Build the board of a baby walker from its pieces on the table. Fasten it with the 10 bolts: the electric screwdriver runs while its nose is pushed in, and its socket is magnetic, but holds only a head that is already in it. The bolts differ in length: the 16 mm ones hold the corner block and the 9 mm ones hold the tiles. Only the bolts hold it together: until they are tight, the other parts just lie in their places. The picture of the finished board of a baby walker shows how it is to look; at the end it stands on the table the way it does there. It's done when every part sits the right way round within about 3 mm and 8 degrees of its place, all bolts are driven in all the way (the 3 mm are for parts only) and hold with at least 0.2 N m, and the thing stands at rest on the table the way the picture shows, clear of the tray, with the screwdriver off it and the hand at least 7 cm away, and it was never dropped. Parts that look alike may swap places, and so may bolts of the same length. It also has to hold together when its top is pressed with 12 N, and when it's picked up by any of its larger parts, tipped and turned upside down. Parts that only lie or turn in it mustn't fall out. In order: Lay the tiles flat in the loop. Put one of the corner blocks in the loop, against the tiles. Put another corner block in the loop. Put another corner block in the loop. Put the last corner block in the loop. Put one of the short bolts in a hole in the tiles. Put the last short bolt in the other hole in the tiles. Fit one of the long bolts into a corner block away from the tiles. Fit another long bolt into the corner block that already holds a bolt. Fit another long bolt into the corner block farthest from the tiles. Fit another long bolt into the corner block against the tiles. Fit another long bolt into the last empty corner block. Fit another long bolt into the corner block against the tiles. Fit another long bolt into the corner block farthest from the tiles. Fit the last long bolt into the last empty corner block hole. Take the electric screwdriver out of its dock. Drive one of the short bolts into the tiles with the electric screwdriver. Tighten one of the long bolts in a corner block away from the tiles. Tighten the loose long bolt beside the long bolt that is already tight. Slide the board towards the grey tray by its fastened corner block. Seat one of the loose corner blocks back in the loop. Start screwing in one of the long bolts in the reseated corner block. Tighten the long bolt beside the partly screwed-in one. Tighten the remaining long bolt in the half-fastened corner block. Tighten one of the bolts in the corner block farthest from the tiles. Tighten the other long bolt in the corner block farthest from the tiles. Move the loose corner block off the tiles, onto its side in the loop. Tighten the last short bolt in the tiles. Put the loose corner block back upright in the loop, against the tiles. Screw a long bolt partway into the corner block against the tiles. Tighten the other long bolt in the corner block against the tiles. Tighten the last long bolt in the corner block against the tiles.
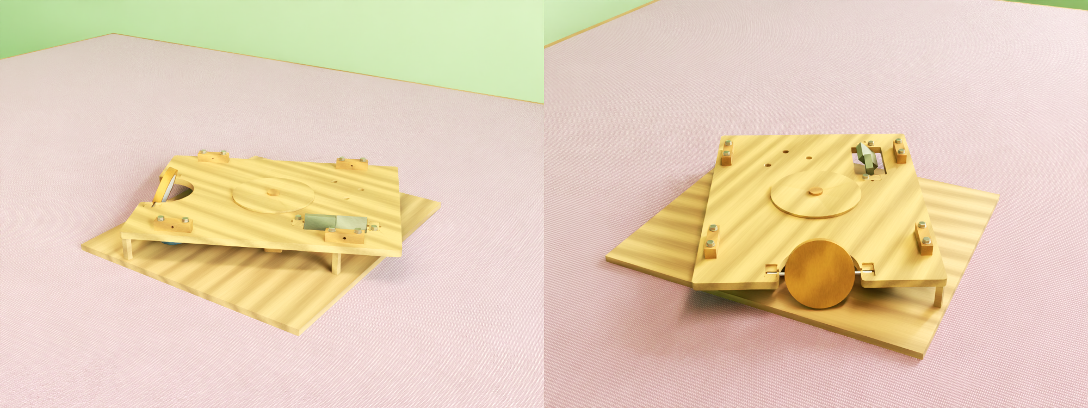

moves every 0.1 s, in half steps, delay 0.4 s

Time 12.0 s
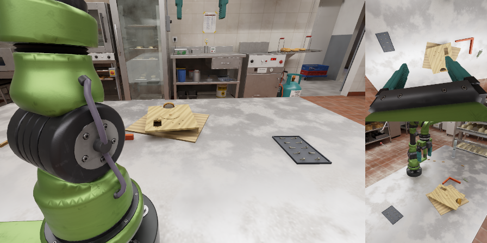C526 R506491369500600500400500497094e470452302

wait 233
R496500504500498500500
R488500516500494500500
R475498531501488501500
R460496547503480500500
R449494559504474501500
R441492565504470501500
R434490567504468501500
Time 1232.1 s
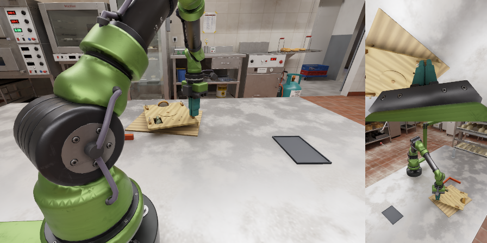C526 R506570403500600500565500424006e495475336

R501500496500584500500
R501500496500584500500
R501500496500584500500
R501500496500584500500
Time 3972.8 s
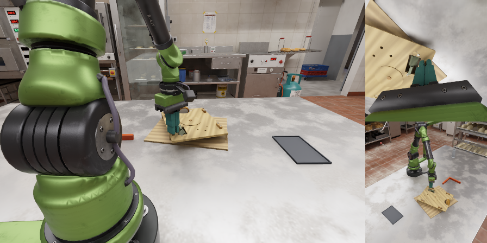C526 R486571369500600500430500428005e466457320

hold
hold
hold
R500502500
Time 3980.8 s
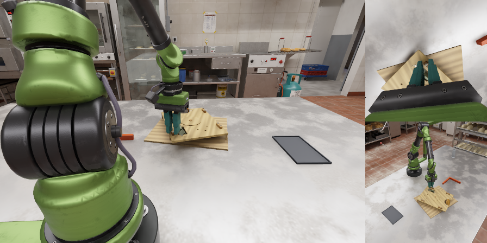C526 R486571369500600500406500534011e460457322

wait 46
R500500500500498500500
R500500503499492501500
R502498504499486501500
R502498504499478499500
R500500503500472500500
R500502500500468500500
R501500499500468500500
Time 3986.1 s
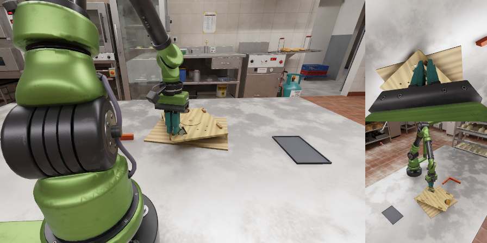C526 R486571369500600500405500531011e460458322

R500500500500468500500
R500500500500468500500
R500500500500468500500
R500500500500468500500
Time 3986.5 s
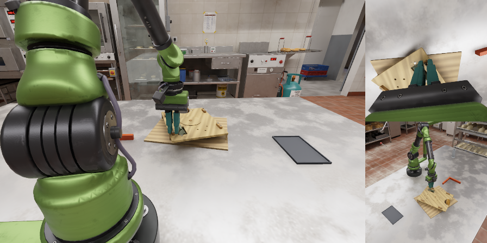C526 R487571370500600499401500510011e461458322

R501500501500468500500
R500500500500468500500
R500498500500468500500
R500498500500468500500
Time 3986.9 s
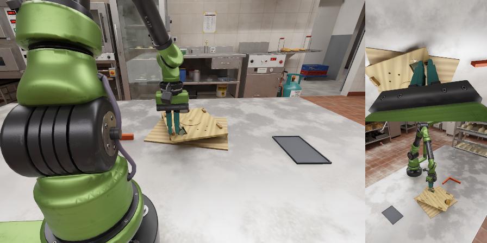C526 R487571370500600499401500487011e462457322

R500498500500474500500
R500500500500482500500
R499500499500494500500
R499500499500504500500
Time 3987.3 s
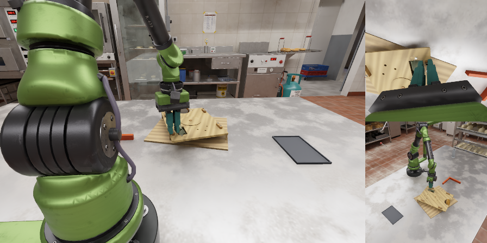C526 R487571370500600499407500463011e464457321

R500500500500510500500
R500502500500514500500
R500500500500516500500
R500500500500516500500
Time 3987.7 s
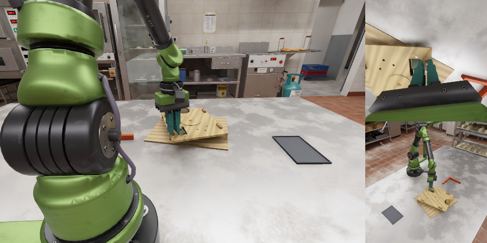C526 R487571370501600500411500454011e464457321

R500500500500514500500
R500500500500510500500
hold
hold
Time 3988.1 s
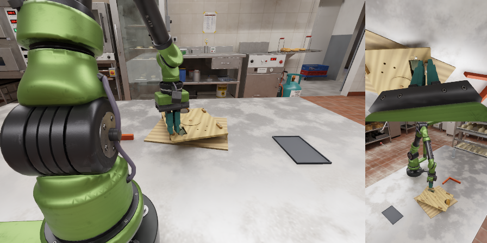C526 R487571370501600500407500463011e464457321

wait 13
R500502497
R498502496
hold
hold
hold
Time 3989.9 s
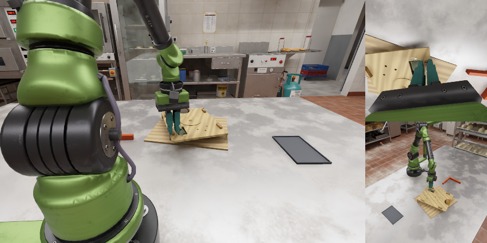C526 R487571370500600500405500469011e464457321

hold
R500500500500500500489
hold
hold
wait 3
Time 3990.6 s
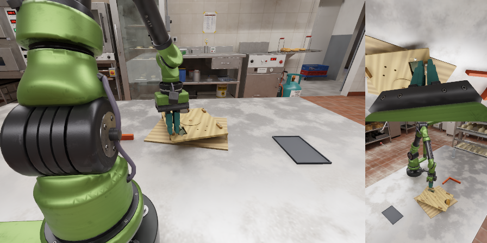C526 R486571369500600500405500469011e464457321

hold
hold
hold
hold
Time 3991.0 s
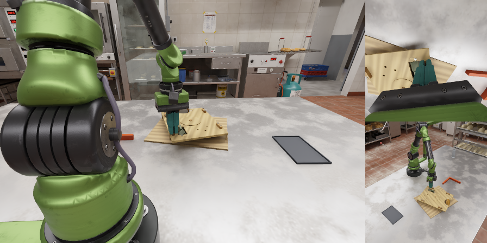C526 R486571369500600500405500469005e464457321

hold
hold
R500502500
R500504500
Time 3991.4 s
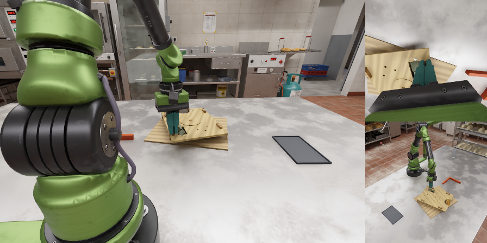C526 R486571369500600500405500469005e464457321

R499508499
R499510499
R499514499
R499516499
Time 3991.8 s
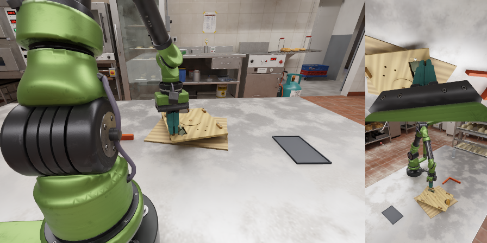C526 R486571369500600500405500469005e464457321

R499518499
R498520496
R498522496
hold
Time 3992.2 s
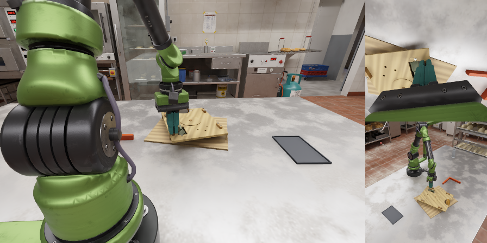C526 R486571369501600500405500469005e464457321

hold
hold
hold
hold
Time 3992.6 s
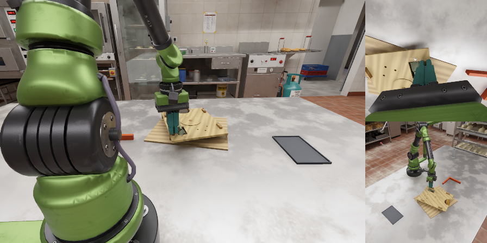C526 R486571369501600500405501469005e464457321

hold
hold
R500524494
R500526494
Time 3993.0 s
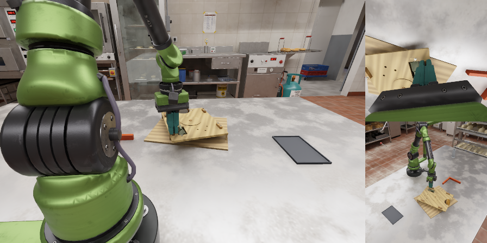C526 R486571369501600500405501469005e464457321

hold
hold
hold
hold
hold
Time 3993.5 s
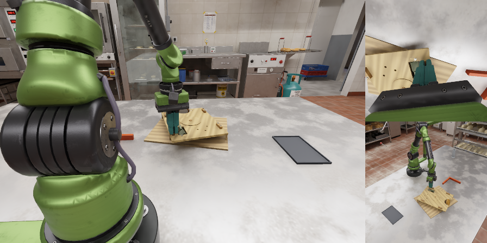C526 R486571369500600500405500469005e464457321

hold
hold
hold
hold
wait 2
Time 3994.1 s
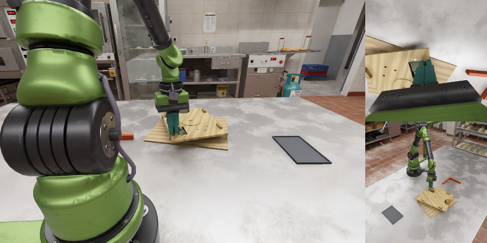C526 R486571369500600500405500469005e464457321

hold
hold
hold
hold
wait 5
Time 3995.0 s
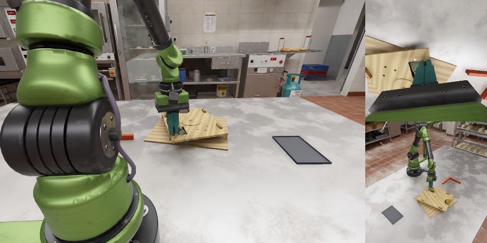C526 R486571369500600500405500469005e464457321

hold
hold
hold
hold
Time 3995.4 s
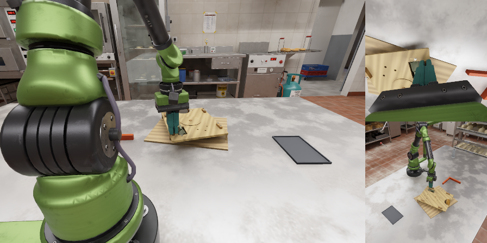C526 R486571369500600500405500469005e464457321

hold
hold
hold
R500526494497502500500
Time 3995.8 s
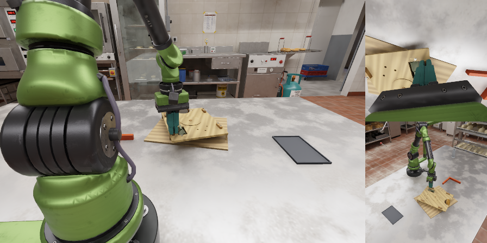C526 R486571369500600500405500469005e464457321

R498526496497506500500
R498526496499510499500
R500526497499510499500
R500526497499508501500
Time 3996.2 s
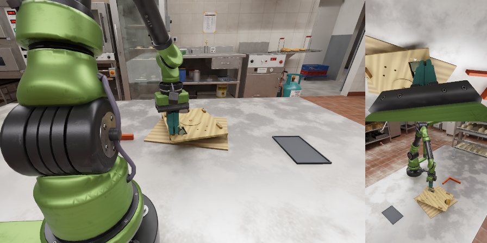C526 R486571369500600500405500469005e464457321

R500526497499506501500
hold
hold
hold
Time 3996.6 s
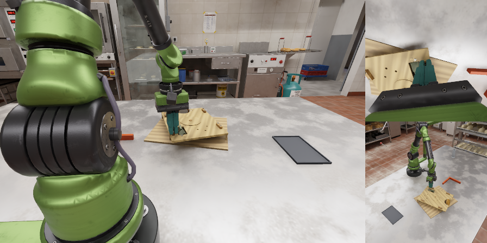C526 R486571369501600500403501474005e463457321

hold
R500526497499502499500
R498526496499506499500
R498526496499510499500
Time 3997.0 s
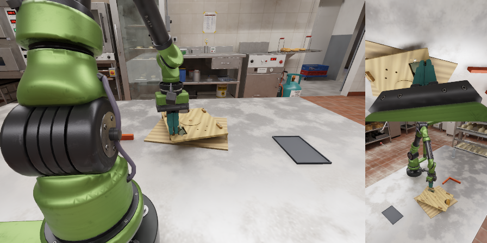C526 R486571369500600500403500476005e464457321

R498526496500512500500
R498526496499510501500
hold
hold
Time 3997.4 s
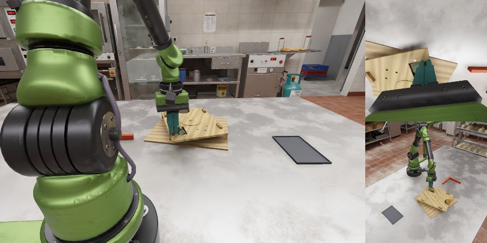C526 R486571369500600500402500478005e463457321

hold
R498526496499500499500
hold
hold
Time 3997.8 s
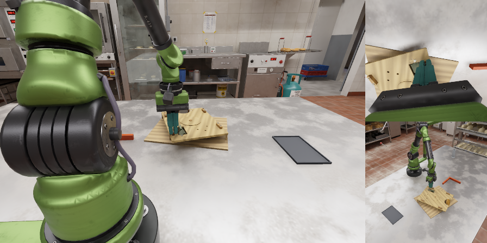C526 R486571369500600500401500484005e463457321

hold
R498526496497502500500
R498526496499508501500
R498526496499510501500
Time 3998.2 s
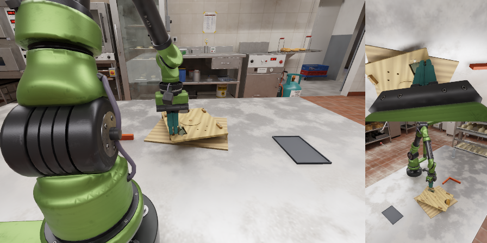C526 R486571369501600500401501484005e463457321

R498526496499512499500
hold
hold
R500500500500500500500
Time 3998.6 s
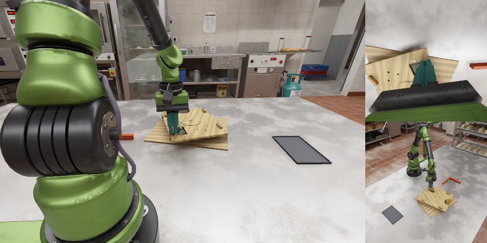C526 R486571369500600500401500486005e463457321

hold
hold
hold
hold
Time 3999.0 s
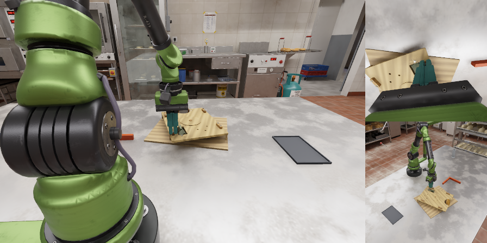C526 R486571369501600500400501491005e463457321

hold
R501500501500502500500
R501500501500506500500
R501500501500510500500
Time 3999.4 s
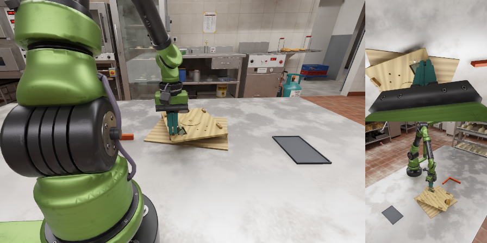C526 R486571369501600500400501491005e463457321

R501500501500512500500
hold
R501500501501506499500
hold
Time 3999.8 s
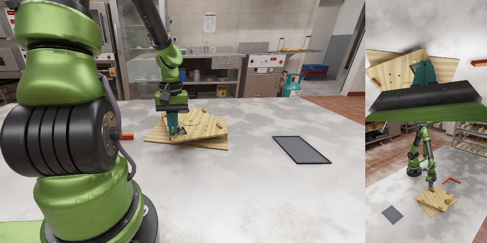C526 R486571369500600500400500493005e463457321

hold
hold
hold
R501502501500504500500
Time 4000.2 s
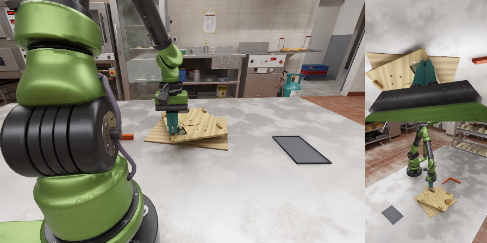C526 R486571369500600500400500498005e462457321

R501502501500508500500
R501502501500512500500
R503502500501512499500
R503502500501508499500
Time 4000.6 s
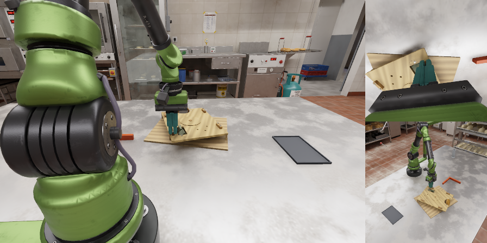C526 R486571369501600500400501498005e462457321

hold
hold
hold
hold
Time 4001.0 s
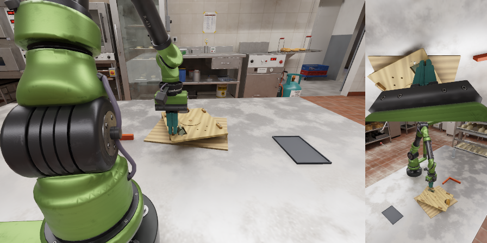C526 R486571369501600500400501505005e462457321

R503502500500504500500
R500502500500508500500
R500502500500510500500
R500502500500512500500
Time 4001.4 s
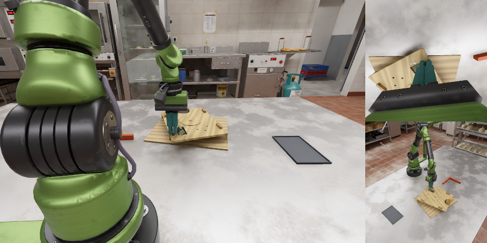C526 R486571369501600500400501505005e462457321

R500502500500512500500
hold
hold
hold
